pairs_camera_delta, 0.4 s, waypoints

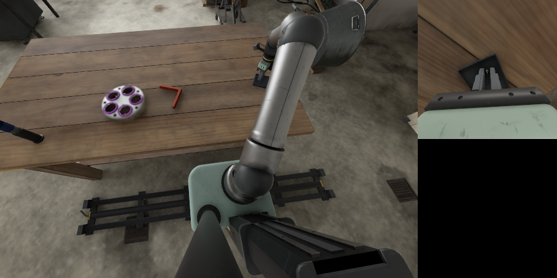R 311 -371 836, 0 40 92, 63 -71 31, 12. Base. Camera 631, 0 -40 -91

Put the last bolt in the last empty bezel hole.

position x=-5 y=-17 z=-30 rotation rx=-7.3 ry=+7.9 rz=-3.4 grip=+1 | base forward=+0 left=+0 turn_left=+0.0
